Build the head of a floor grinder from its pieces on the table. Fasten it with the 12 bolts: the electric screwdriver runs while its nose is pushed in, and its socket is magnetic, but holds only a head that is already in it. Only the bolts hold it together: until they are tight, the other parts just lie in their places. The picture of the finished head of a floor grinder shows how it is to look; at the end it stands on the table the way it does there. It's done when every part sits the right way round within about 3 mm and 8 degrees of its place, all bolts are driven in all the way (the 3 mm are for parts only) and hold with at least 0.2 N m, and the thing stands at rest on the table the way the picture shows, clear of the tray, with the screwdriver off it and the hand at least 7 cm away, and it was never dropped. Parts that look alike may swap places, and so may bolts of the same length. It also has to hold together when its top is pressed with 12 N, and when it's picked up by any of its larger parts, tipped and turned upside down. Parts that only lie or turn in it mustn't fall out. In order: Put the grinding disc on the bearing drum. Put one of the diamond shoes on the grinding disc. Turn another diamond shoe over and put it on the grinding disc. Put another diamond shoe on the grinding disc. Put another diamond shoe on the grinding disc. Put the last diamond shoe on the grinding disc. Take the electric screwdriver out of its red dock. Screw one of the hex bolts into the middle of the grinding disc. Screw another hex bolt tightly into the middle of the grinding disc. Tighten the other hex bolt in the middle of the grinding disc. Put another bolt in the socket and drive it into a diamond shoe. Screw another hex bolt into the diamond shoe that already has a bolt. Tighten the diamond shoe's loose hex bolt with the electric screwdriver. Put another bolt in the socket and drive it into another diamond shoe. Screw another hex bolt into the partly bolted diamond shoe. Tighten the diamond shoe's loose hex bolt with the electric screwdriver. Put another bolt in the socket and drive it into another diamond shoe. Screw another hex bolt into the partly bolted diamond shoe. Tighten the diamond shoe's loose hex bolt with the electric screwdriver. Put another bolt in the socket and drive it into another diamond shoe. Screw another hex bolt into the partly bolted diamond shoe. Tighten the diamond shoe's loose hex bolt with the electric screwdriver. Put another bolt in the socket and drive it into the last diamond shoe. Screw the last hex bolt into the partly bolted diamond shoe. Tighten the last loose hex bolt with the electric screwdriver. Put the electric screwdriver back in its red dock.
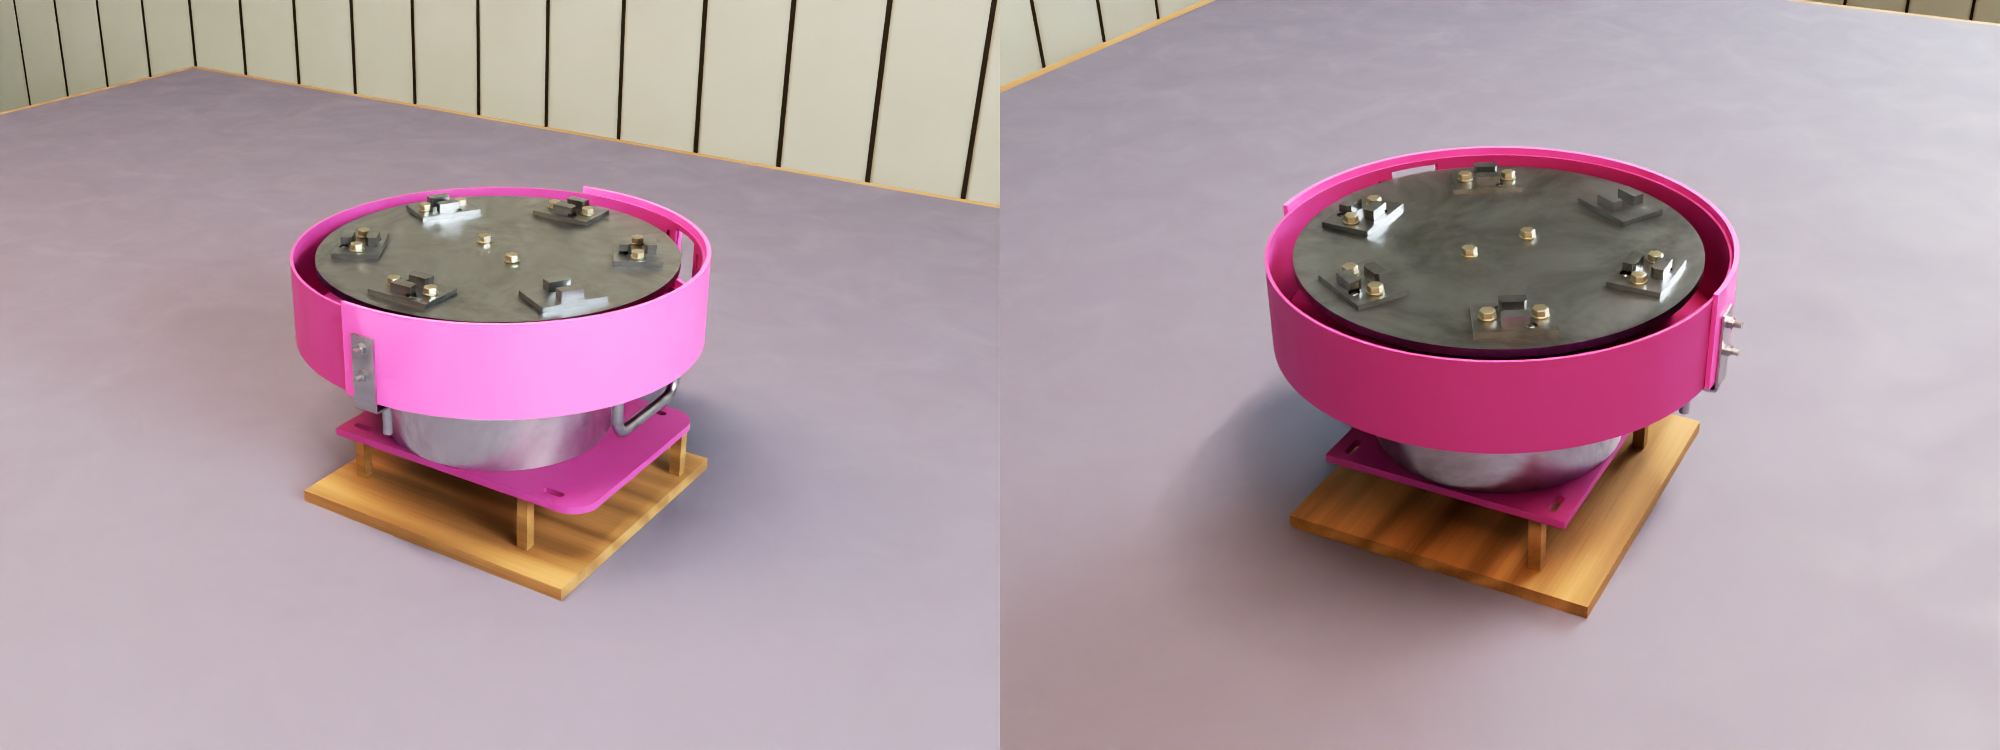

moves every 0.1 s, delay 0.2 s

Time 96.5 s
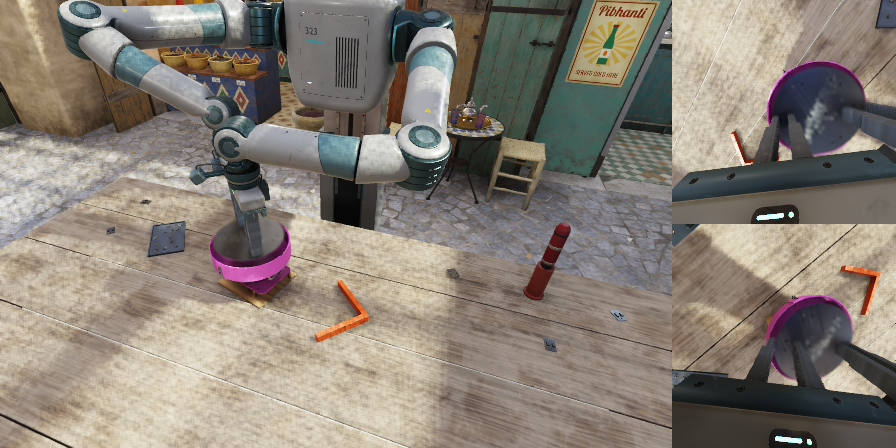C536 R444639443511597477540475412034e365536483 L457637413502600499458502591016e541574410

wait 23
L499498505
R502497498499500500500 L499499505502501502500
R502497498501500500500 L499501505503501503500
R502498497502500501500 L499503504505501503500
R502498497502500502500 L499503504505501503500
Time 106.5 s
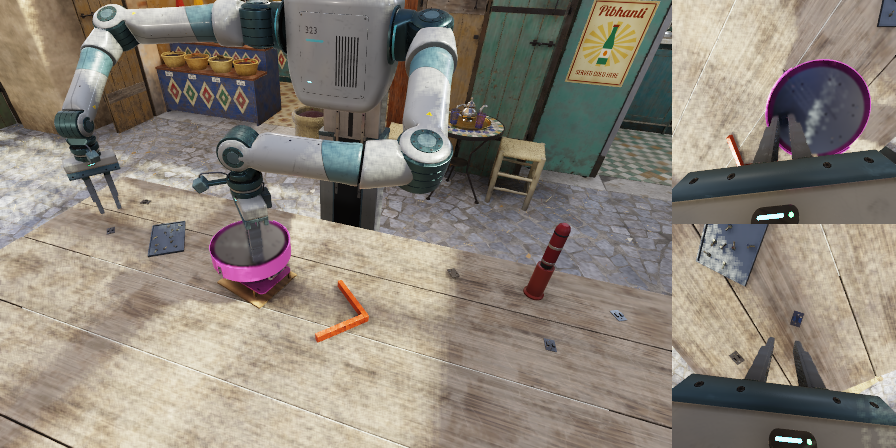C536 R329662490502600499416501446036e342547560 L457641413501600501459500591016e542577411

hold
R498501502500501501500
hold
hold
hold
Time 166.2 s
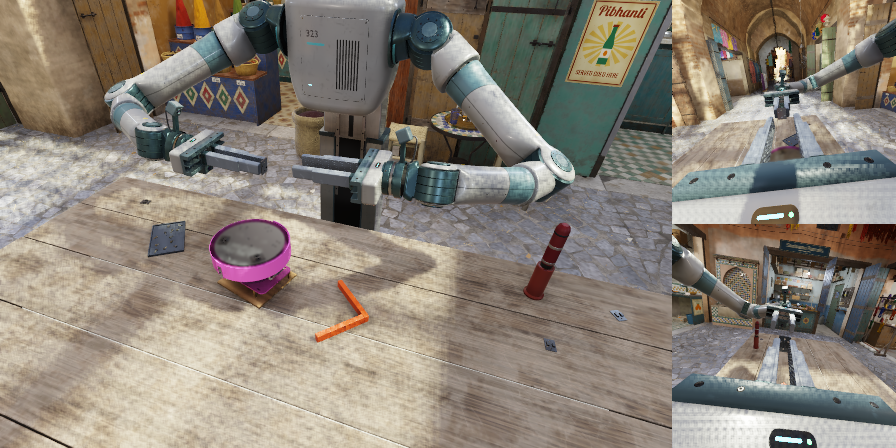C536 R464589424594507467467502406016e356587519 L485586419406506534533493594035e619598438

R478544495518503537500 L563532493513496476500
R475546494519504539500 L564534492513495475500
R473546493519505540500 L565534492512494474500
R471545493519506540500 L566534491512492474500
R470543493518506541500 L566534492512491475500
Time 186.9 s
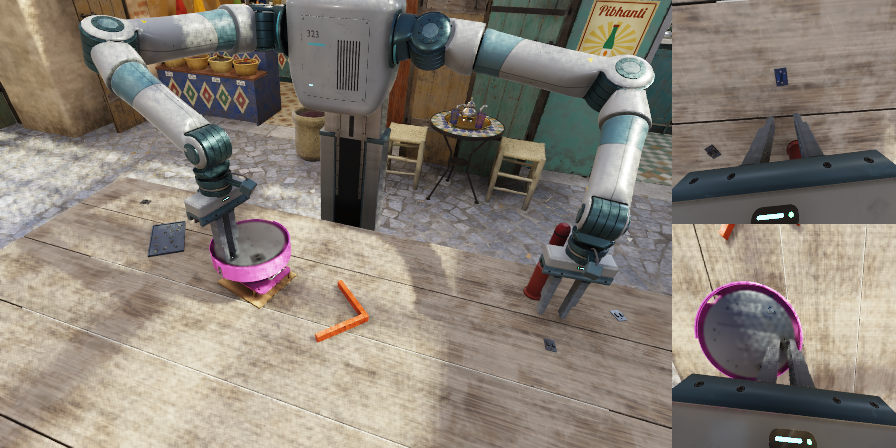C536 R442641414500600501443501418016e382541466 L628667396499600500403499526035e657555464

R499500501500500500515 L489502470
R499500501500500500505 L487502464500501500500
L487503465
R500497501 L489505471
R500494502 L492507480
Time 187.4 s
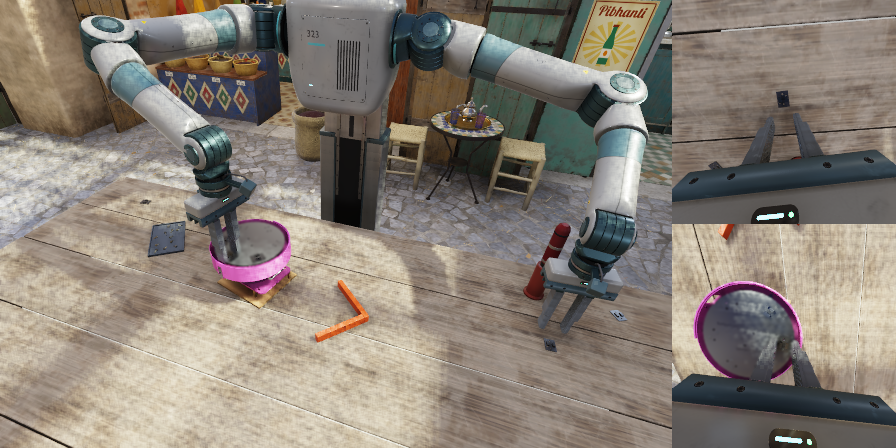C536 R441642414500600501443501418021e382541466 L625668385499600501404498526035e653562458

R500488502 L495508489
R496483504 L498507495
R489480510499499500500 L499506499
R479481518500498500504 L499505501
R467485528500497500500 L499504502
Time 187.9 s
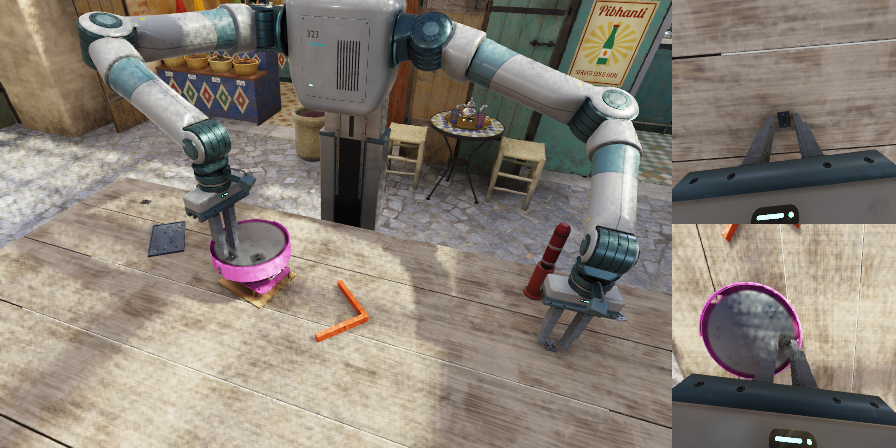C536 R441638415500600501443501418021e382539467 L622671378499600501404498527035e648569452

R457491536500497500504
R452497542500496500500 L499501501
R450502544500496500503
R450506544501496500500e461501548
R449510544501496500503
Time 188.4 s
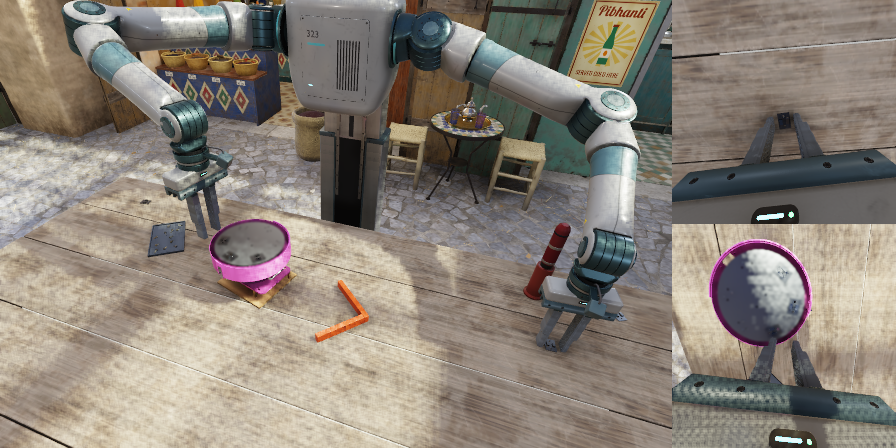C536 R424634429500600500447500415032e366536483 L622673378499600500404499527035e647569452

R450512544501496500500
R450514544500495500500e468506553
R450515545500495500500
R449516545500496500500
R450516545501496500500
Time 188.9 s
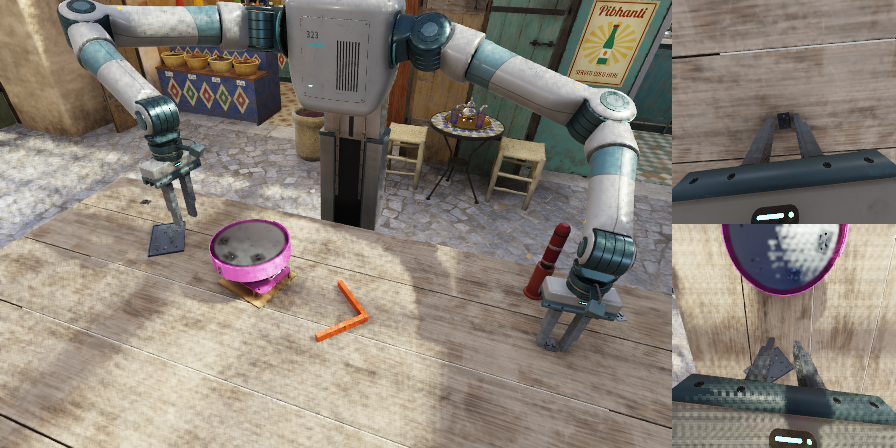C536 R404639447500600500453500412035e351538505 L622673378499600500404499527035e647569451

R449516545501496500504
R449515545500496501500e483507559
R449515545500496501497
R450515545500496501500e489512562
R450516544500496500500
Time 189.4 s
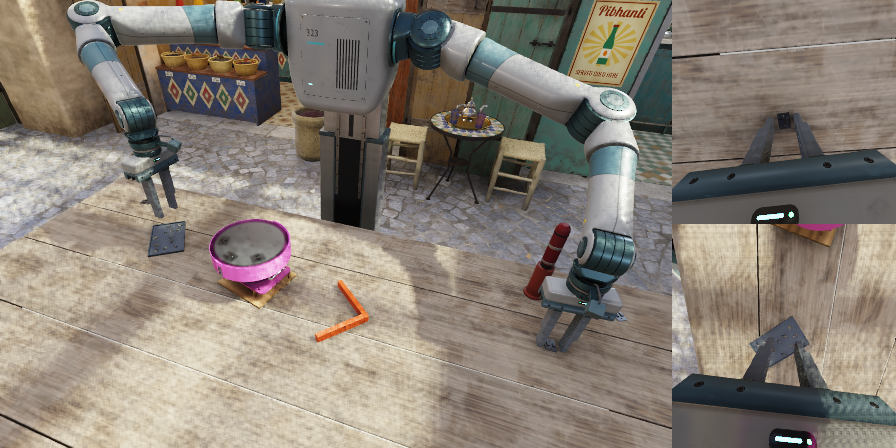C536 R383645466500600500458500409036e343541531 L622673378499600500404499527036e647569451

R449516544501496500500
R449515543500496500500
R450515543500495501500
R450515543500496501500
R450515543500496501500
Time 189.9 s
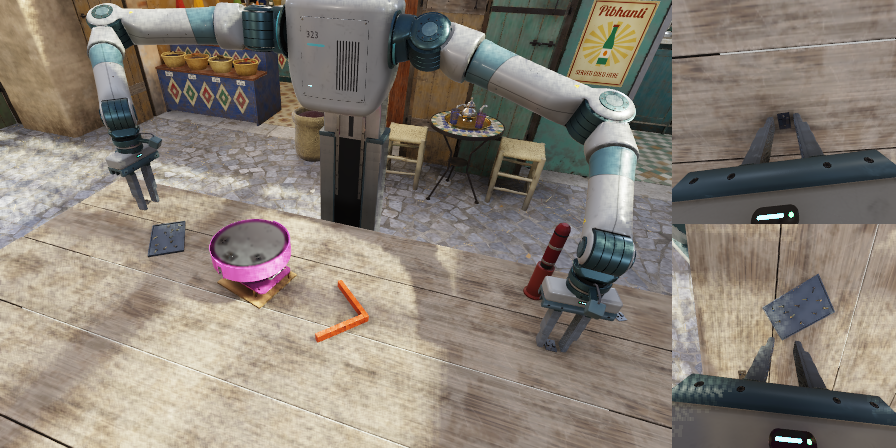C536 R365651482501600500463500407036e341545552 L622673378499600500404499527035e647570451

R450515544500496500500
R450515545501496500500
R450515545500496500500
R450515544500496501500
R451515543500496501500
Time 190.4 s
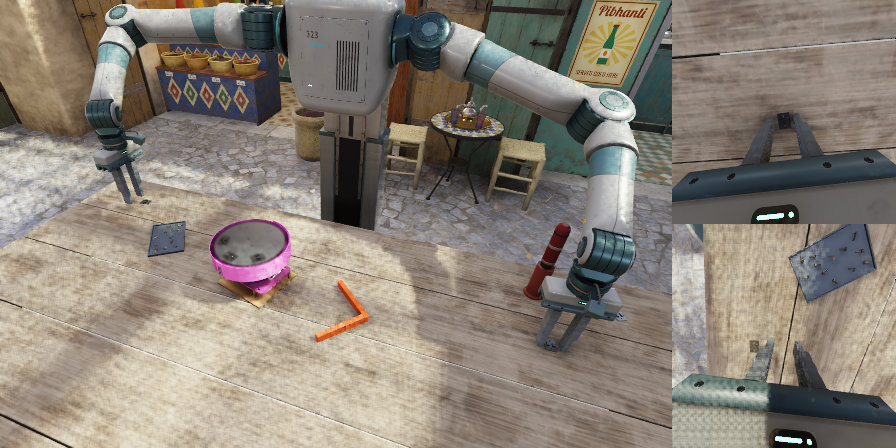C536 R345658500501600500469501405036e343548572 L622673378499600500404499527036e647570451

R455515539500496501500
R463515533500497501500
R475513523500498501500
R485509514
R493505507
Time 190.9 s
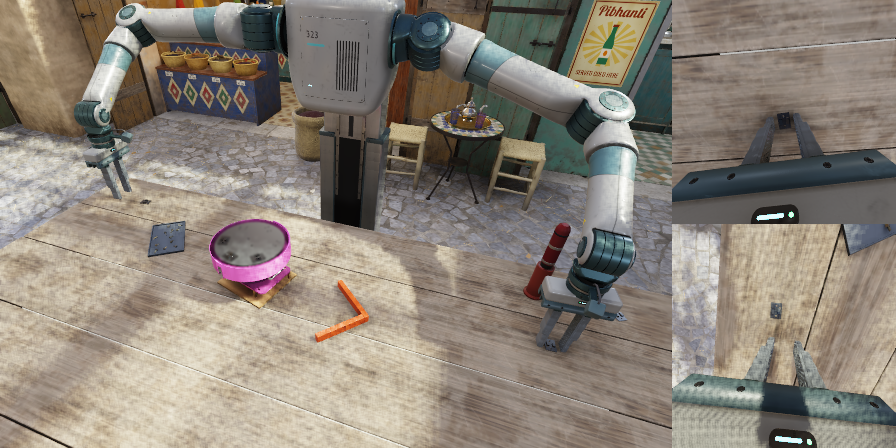C536 R327665516501600500474500403036e346549583 L622673378499600500404499527036e647570451

hold
hold
R501499501
hold
hold
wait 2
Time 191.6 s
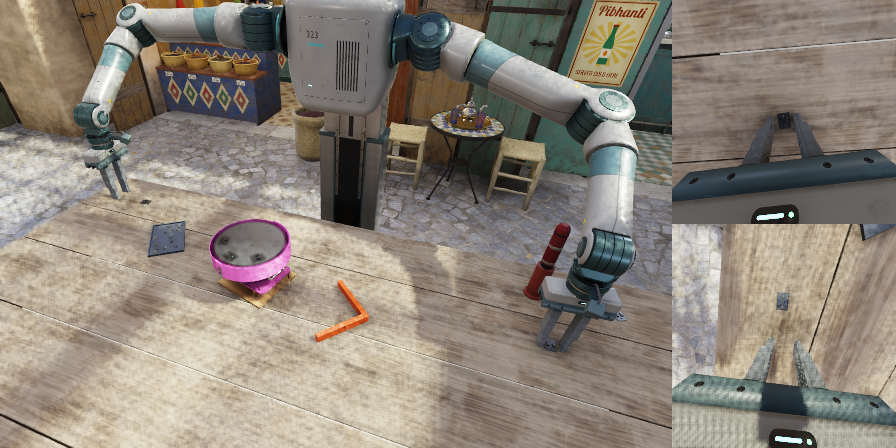C536 R324667519500600500475500403036e346549583 L622673378499600500404499527036e647570451

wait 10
L499500501
L499499502
hold
L500499501500500500494
L500499501
L500499501500500500494
hold
L500499501500500500494
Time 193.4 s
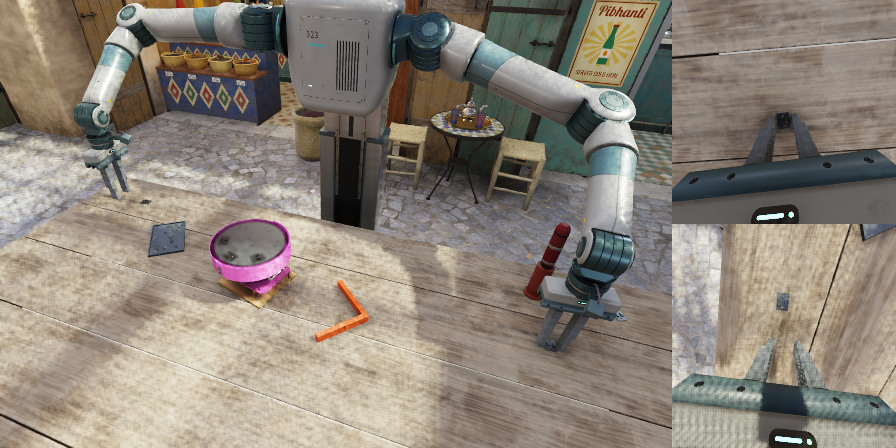C536 R324667519500600500475500403036e346549584 L622673378499600500404499527023e647570451

hold
L500499501500500500494
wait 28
L501498500
L501495500
L499490501
L494484503
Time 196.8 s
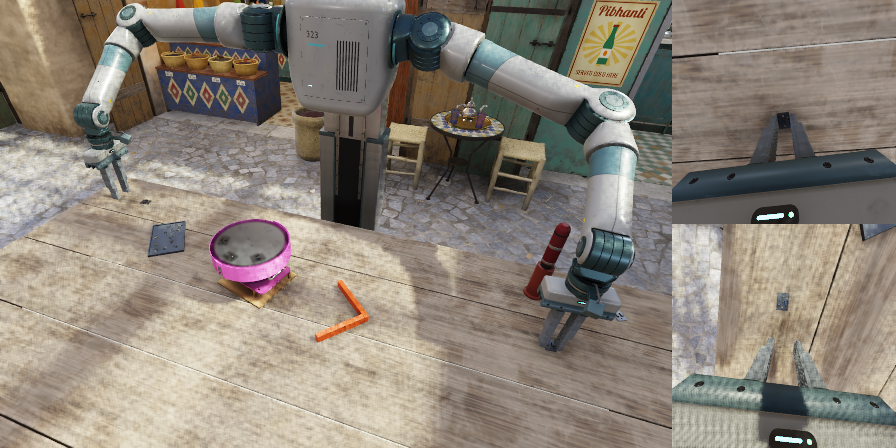C536 R324667519500600500475500403036e346549584 L622672378499600501404499527021e647570451

L485480506
L473479510
L461480514500499500500
L451483518500498500500
L444484520500498501500
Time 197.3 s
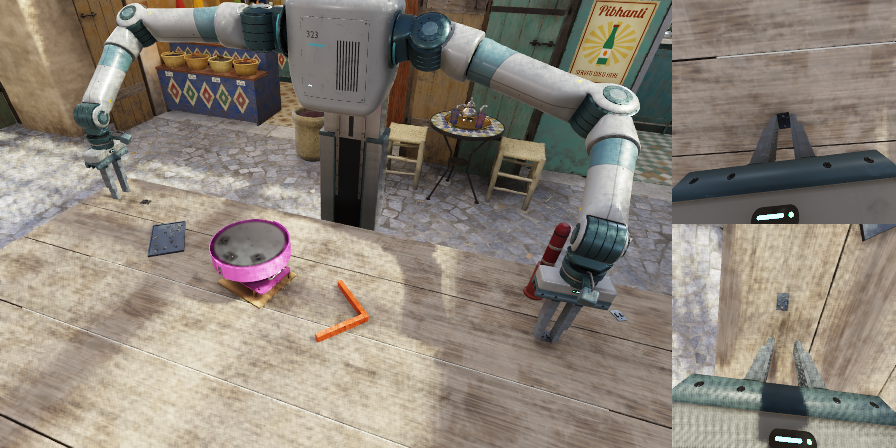C536 R324667519500600500475500403036e346549584 L614665380500600500404500527021e649567452

L440485521500498501500
L439486521500498501500
L438486522501498501500
L439486523501498500500
L439485522501498500500e482512481
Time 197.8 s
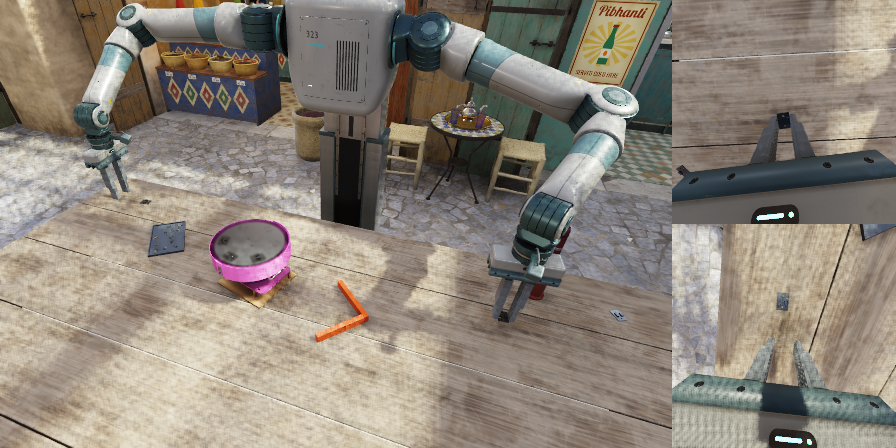C536 R324667519500600500475500403036e346549583 L590659389500600500403500524021e646569450

L440484521500498500500
L440484521500497500500
L439485521
L439485521500498501500
L439486521500498501500
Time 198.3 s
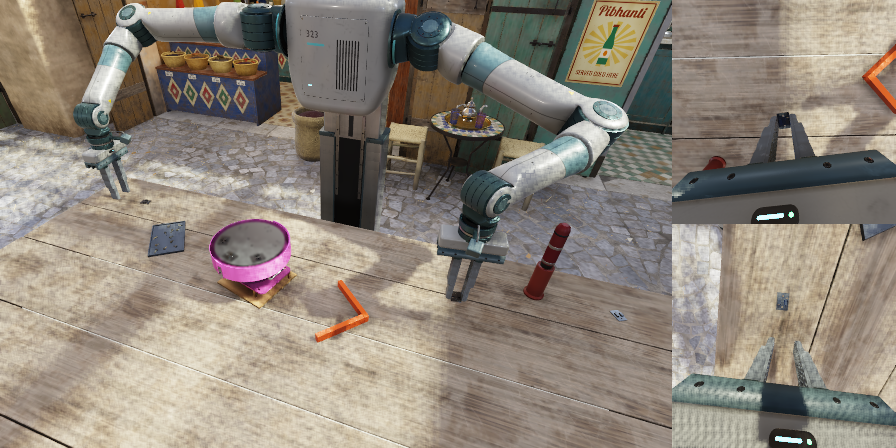C536 R324667518500600500475500403036e346549583 L568654397500600500402500521021e640573444

L439486521
L439486522501498500500
L440486522501498500500
L440486521500497500500e451516472
L440487522
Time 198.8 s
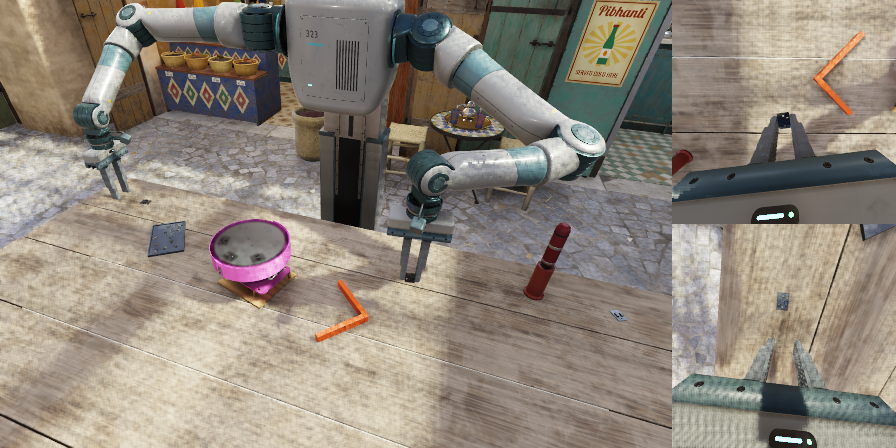C536 R324667519500600500475500403036e346549583 L543648406500600500402500518021e626581434

L440486521500498500500
L440486522500498500500e442509473
L440485521500498501500e441498471
L440485521500498501500e441486469
L441485522501498501500e440484472
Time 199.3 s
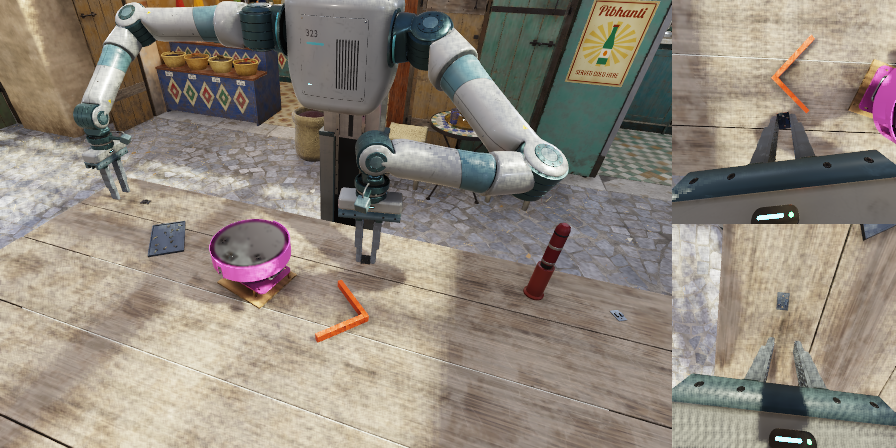C536 R324667519500600500475500403036e346548583 L518643415500600500401500515021e604588423

L441485522501498500500e438479474
L441485522500498500500e435482479
L440485522500498501500
L440488522500498501500e435483487
L443492522500498501500e437483490
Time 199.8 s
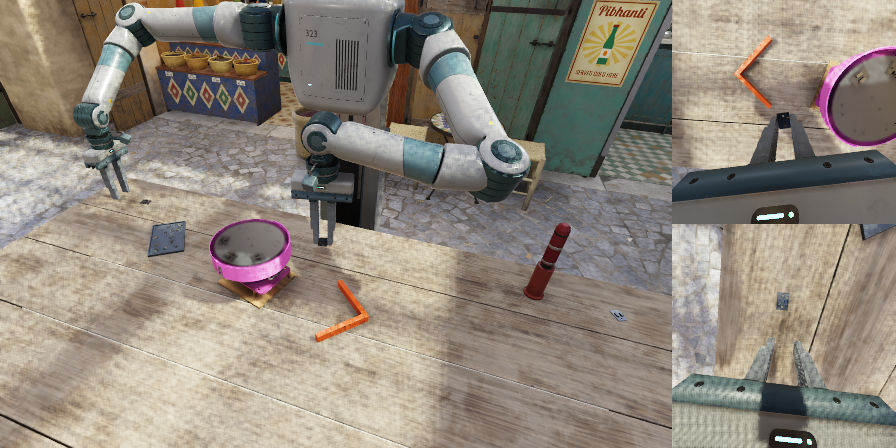C536 R324667519500600500475500403036e346548583 L493637424501600500401501512021e579582412

L448497519500498501500
L458503516
L469507512500499501500
L482509507
L492508504
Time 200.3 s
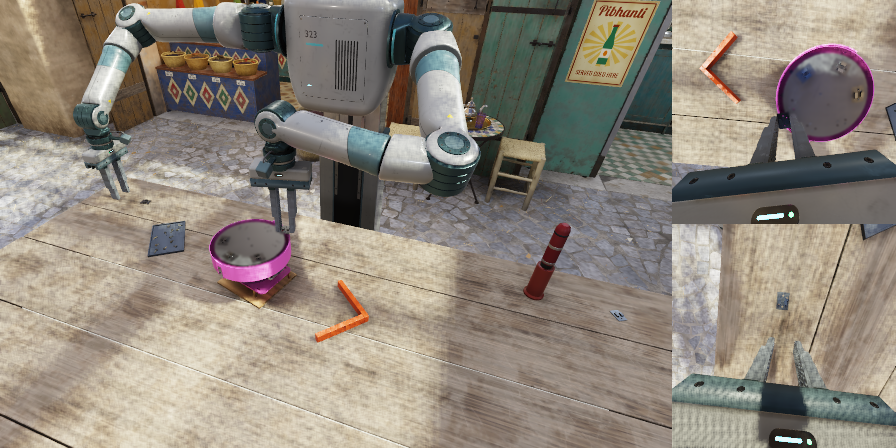C536 R324667519500600500475500403036e346549584 L470636432500600500400500509021e552577409

L498505502
L500502501
hold
hold
hold
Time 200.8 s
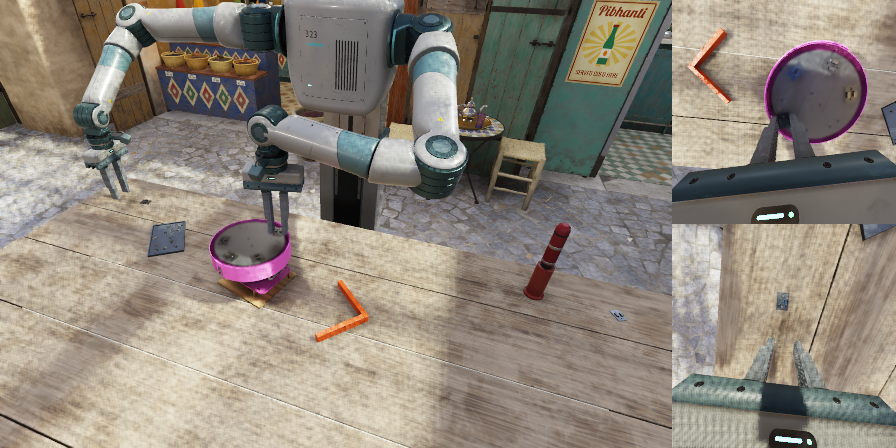C536 R324667519500600500475500403036e346549584 L468638433500600500400500509021e549579410

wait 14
L501500499
L501500496500499500500
L500501491
L500501487
L499502486500499500500
L500503487
L500504491
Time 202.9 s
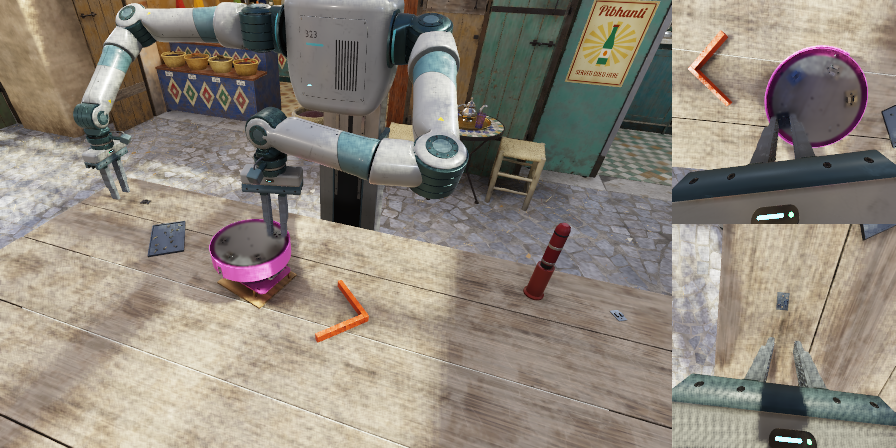C536 R324667519500600500475500403036e346549584 L467639430500600500400500508021e550579410

L501504495
L501504498
L501503499
L501502500
hold
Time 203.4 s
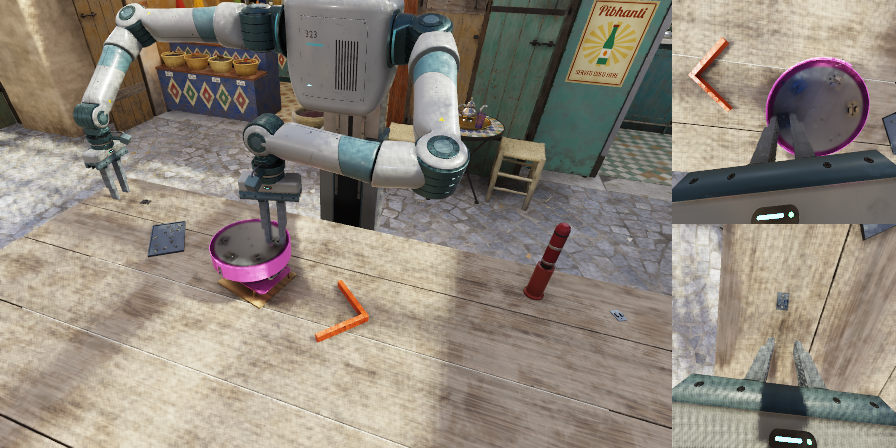C536 R324667519500600500475500403036e346549584 L467640427500600500400500507021e550579410

hold
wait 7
L501500501
L501501501
hold
L501501501
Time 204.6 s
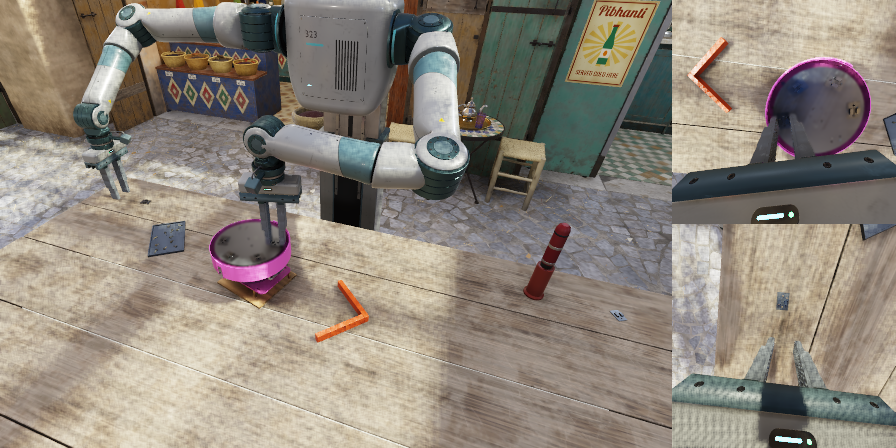C536 R324667519500600500475500403036e346549584 L467641427500600500400500507021e550580410

hold
hold
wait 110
R505499500500499500500 L501500500
R510499500
R520500499 L501500501
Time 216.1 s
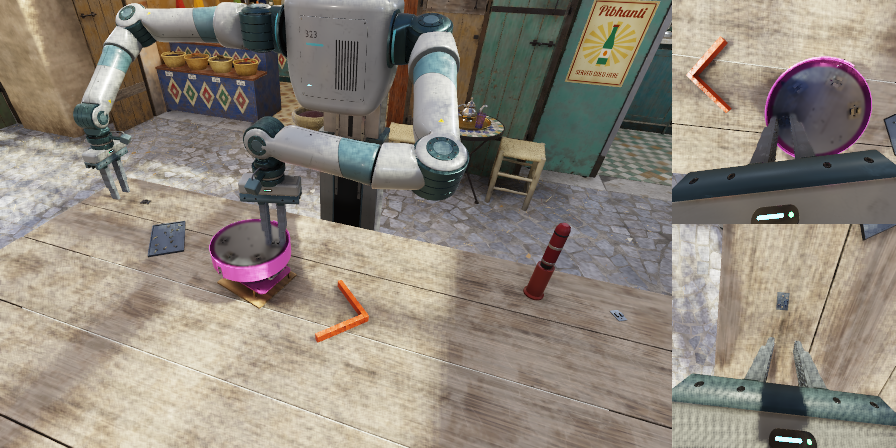C536 R324667519500600500475500403036e346549584 L467642427500600500400500507021e550580410

R529501499500498500500
R537502498
R540503498500497500500 L502500501500499500514
R537505499 L502500501500499500503
R530507499500498500500 L502500501500500500494
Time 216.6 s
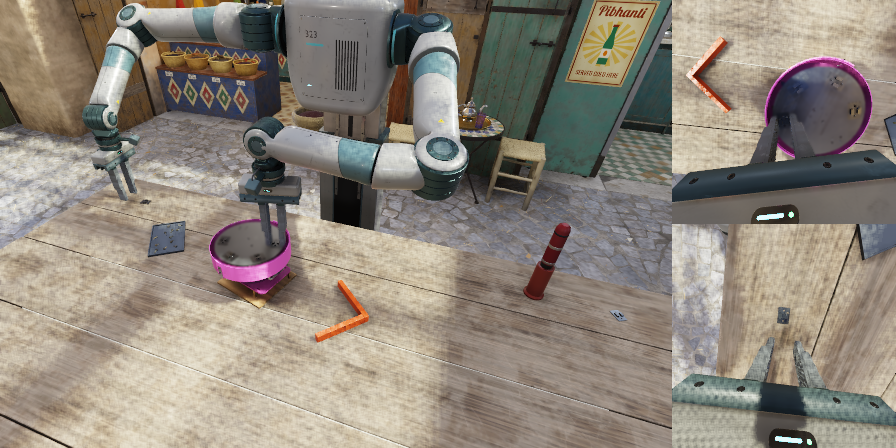C536 R333668518500600500477500403036e347549584 L467642427500600500400500507022e550580410

R520508500 L502499501
R511508500 L501498500
R505508500 L501495500
R502506500 L501490500
R501504500 L505484502
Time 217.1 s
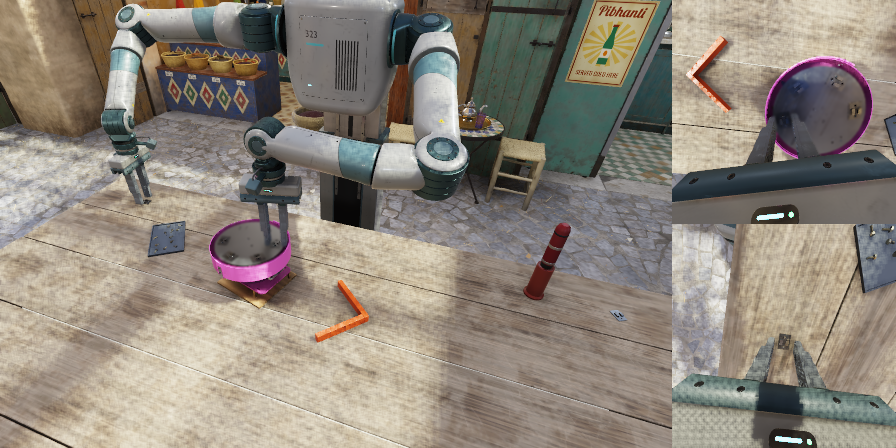C536 R343671517500600501479501402036e346549583 L467642427500600500400500507028e550580410

R501502500 L511479503
R501501501 L525479506500499500500
L540482508500499500504
L553486511500498500500
L562489512
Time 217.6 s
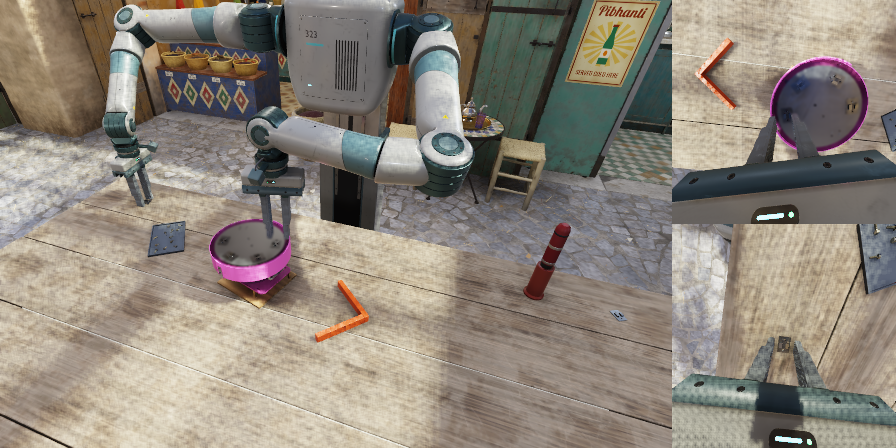C536 R343673517500600500479500402036e346549581 L470636427500600500400500507028e553577409

L566491514
L568492514501499499500
L568493513501499499500e564491509
L568493511500498499505
L566493506
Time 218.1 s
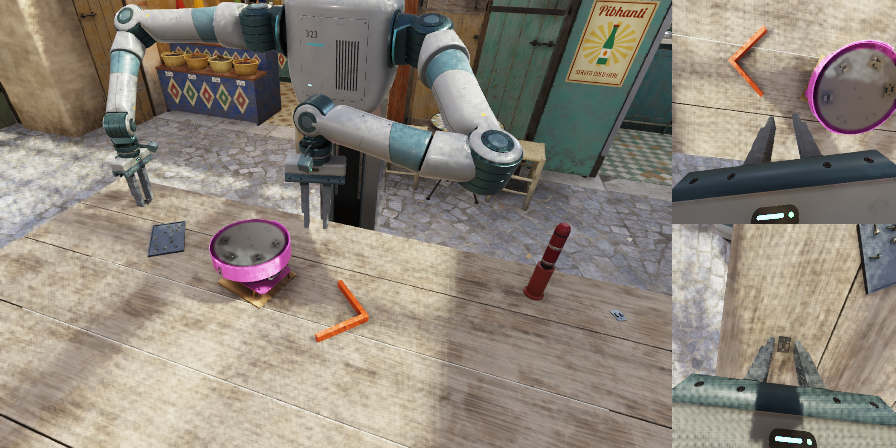C536 R343673517500600500479500402036e346549582 L494632432499600500400499505032e575576409

L564493500
L561493492501499499500
L560493485501498500500
L559492481
L559492479500498500503e562477534
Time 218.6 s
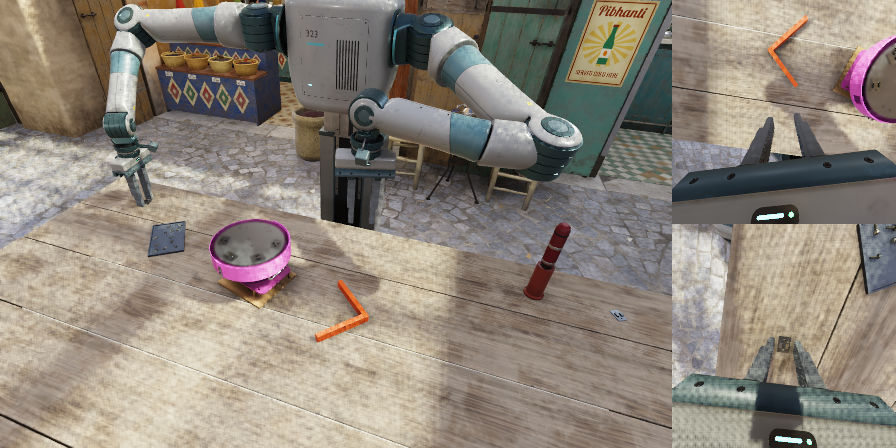C536 R343673517500600500479500402036e346549581 L520629433500600499400500503037e603571415

L560492481
L561493483500499499500
L563493488500499499496
L565493493500498499500
L567493498
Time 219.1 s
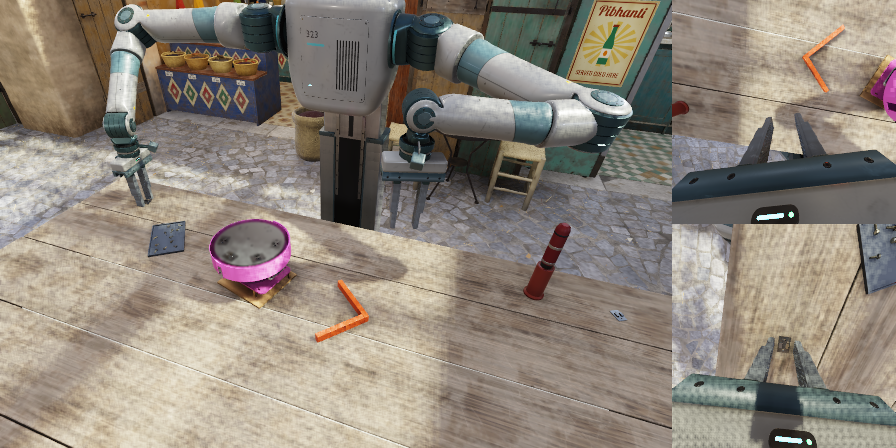C536 R343673517500600500479500402036e346549581 L547626424499600500400499501040e634561433

L570492504500498500500
L572491511
L575491517500498500500
L577492524
L578492527
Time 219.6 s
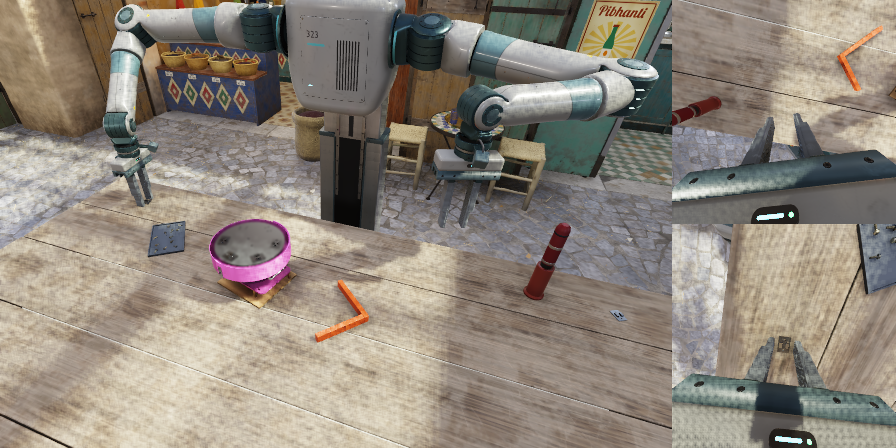C536 R343673517500600500479500402036e346550581 L575623424499600500400499498036e656549459

L578492527500498499500
L577492522e518464580
L575492513
L573492504500498500500
L570492496
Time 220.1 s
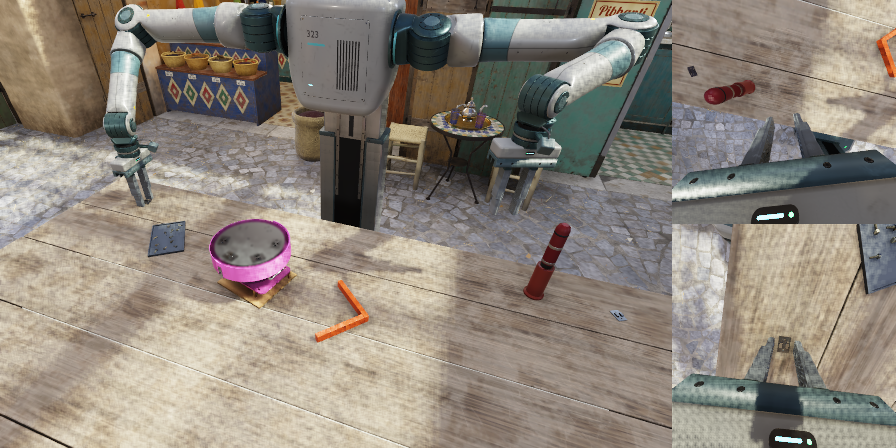C536 R343673517500600500479500402036e346550581 L603620432499600500400499496036e666535487

L568493492500498500500e501490530
L564498489
L560506488499498499500
L554521489
L548534489
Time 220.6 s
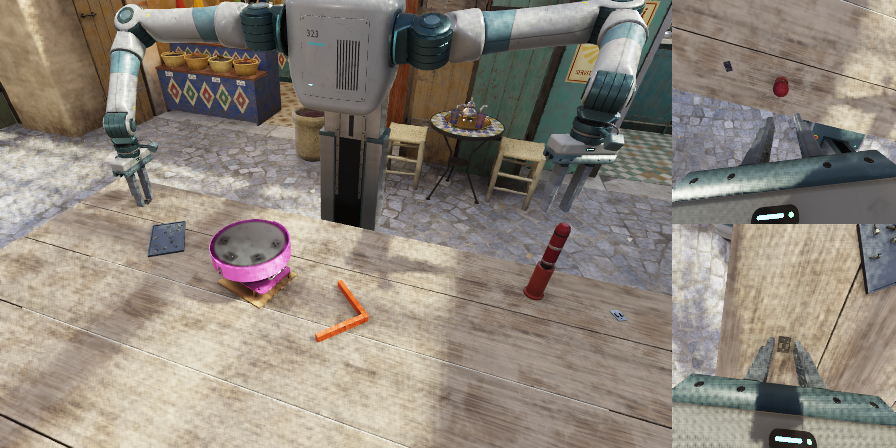C536 R343673517500600500479500402036e346549581 L632618430498600501400498494036e667529504

L543546489500499499500e501510486
L540552489
L538555489
L537555490499499499500
L536556491
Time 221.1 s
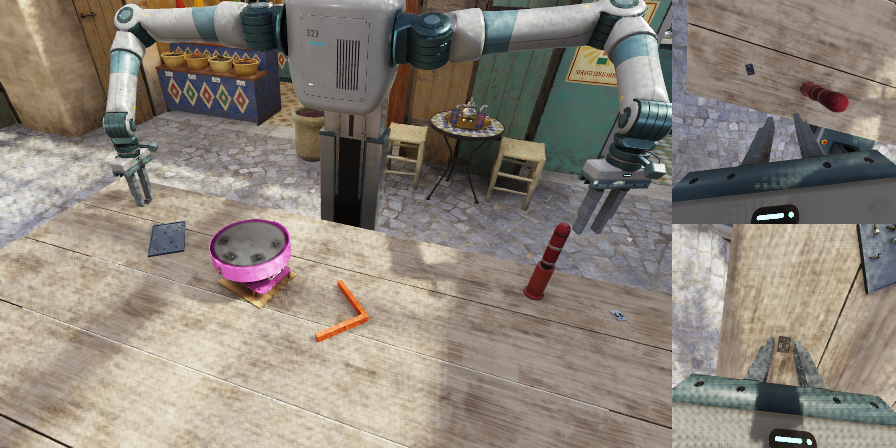C536 R343673517500600500479500402036e345549581 L651631425498600501400498492036e668531501

L536556490499499499500
L534554491
L531550491499499499500
L524540494
L516528496
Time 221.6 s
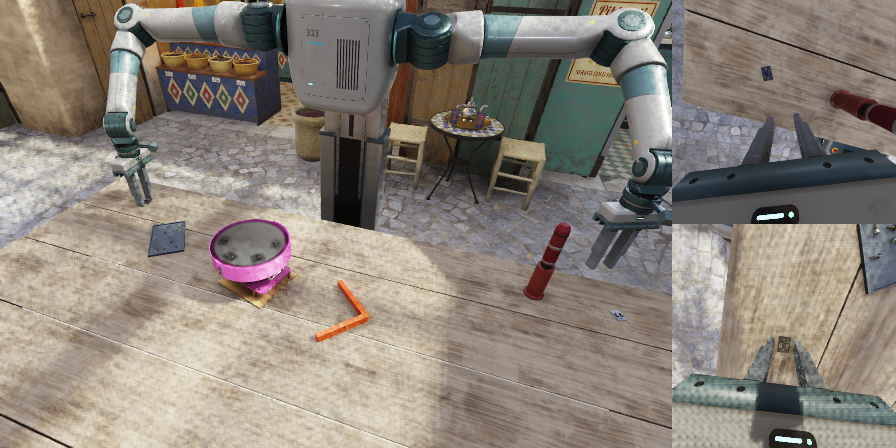C536 R343673517500600500479500402036e345549581 L666655420498600501400498491036e666537489

L508516499
L503507500
L501502501
hold
hold
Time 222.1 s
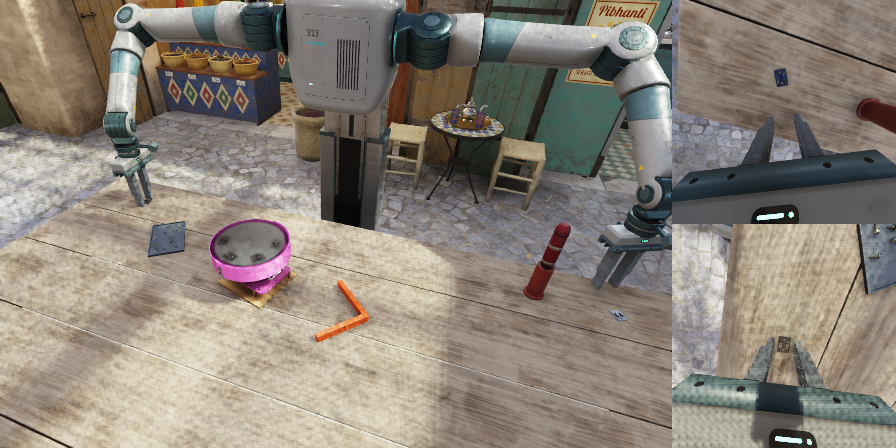C536 R343673517500600500479500402036e345549581 L673666418499600500400499490036e665542481

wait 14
R501500501
hold
hold
R500499501500500500494
hold
R500499501500500500494
hold
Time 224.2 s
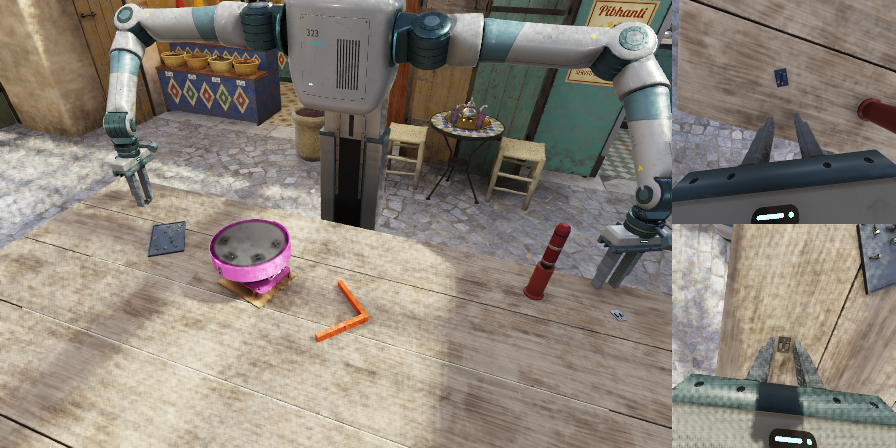C536 R343673517500600500479500402030e345549581 L673667418499600500400499490036e664542481

R500500500500500500494
hold
R500500501
hold
R500500501500500500494
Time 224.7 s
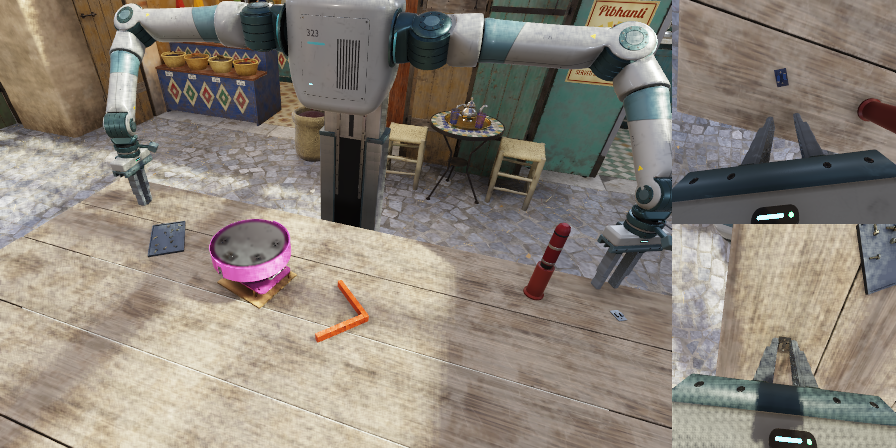C536 R343673517500600500479500402022e345549580 L673667418499600500400499490036e664542481

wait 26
R500497501
R500494501
R502488499500501500500
R506482496500504500500
R515478490500510500500
R526477484500517499500
R537478477500524500500
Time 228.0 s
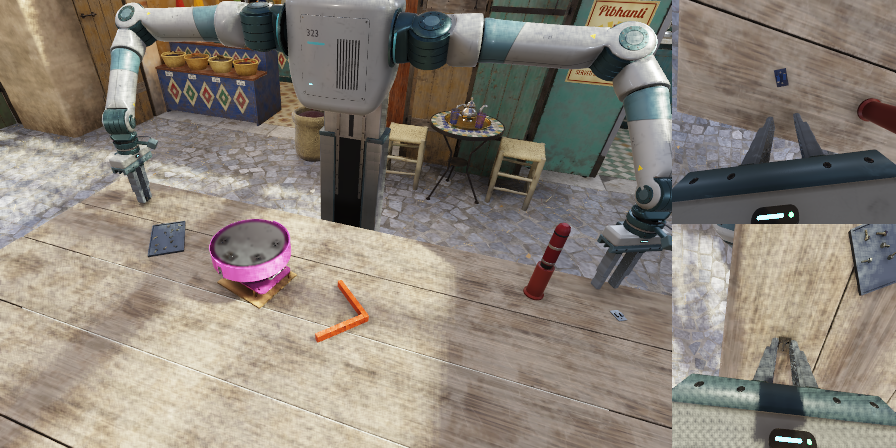C536 R344669516500600501476501403022e346548582 L673667418499600500400499490036e664542481

R545480473500530500500
R550481469500533500500
R552482468500534499500
R554482467500535499500
R554482467500535499500
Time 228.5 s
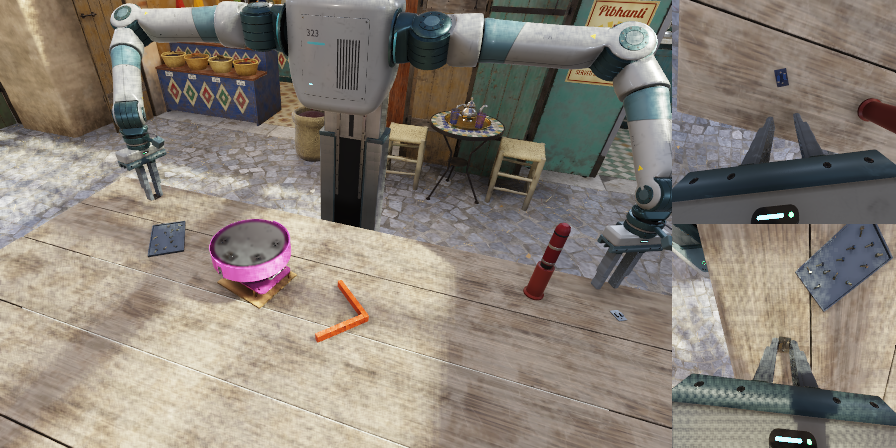C536 R360660505500600501442500418022e345549577 L673667418499600500400499490036e664542481

R554482466499535500500e494501449
R554482466499535500500
R553481466500535500500
R552481467500535500500
R552482467500535499500
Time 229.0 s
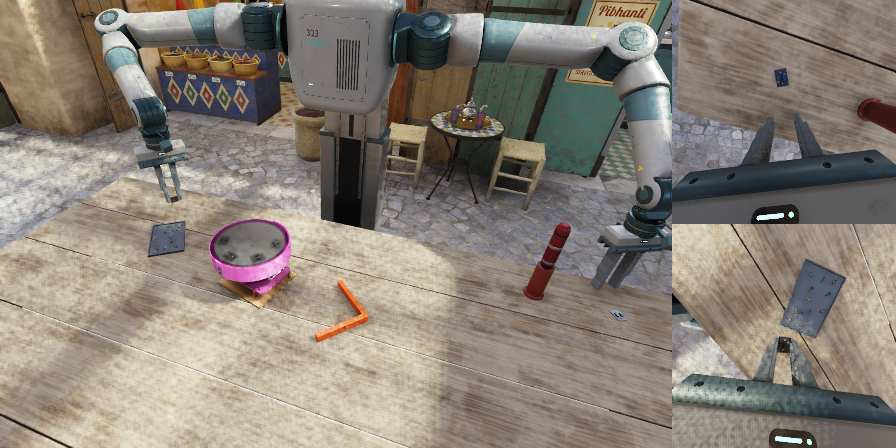C536 R382653491500600500411500455022e342550559 L673667418499600500400499490036e664542481

R552482468500535499500e507502436
R552482468500535499500
R551481468500535500500
R551480467500535500500
R551481467500535500500
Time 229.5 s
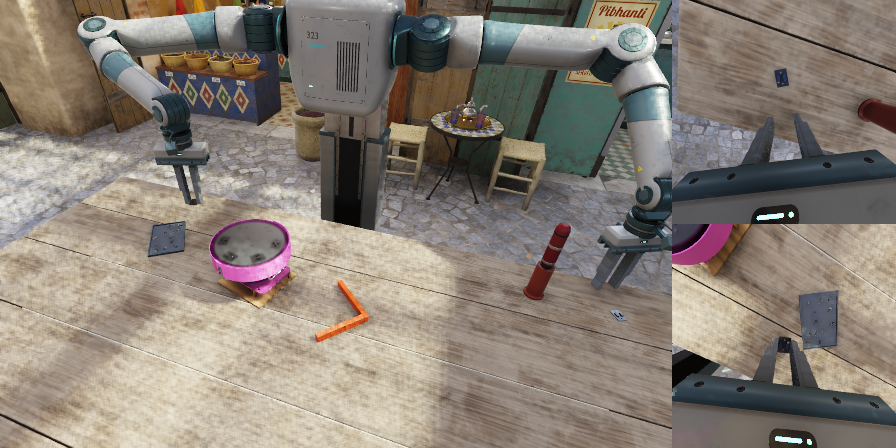C536 R403645476500600500400500504022e343551533 L673667418499600500400499490036e665543482

R552482467499535500500
R553482467499535500500e530501436
R553483467499535500500 Le499499497
R553484466499536499500e536499439
R552490468500535499500 Le500503500
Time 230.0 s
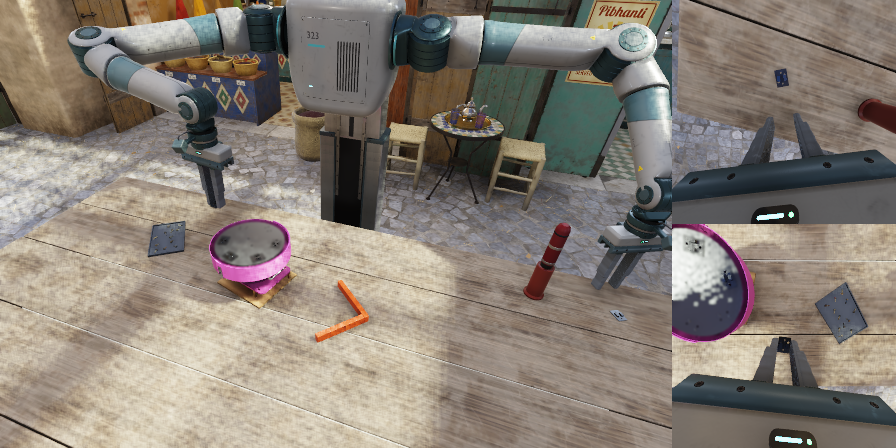C536 R426637460499600500417499555022e354552500 L673666418499600500400499490036e665542481

R551493468500534500500
R545499472500529500500
R536506479499524500500
R524509486499516499500
R513509493499509499500
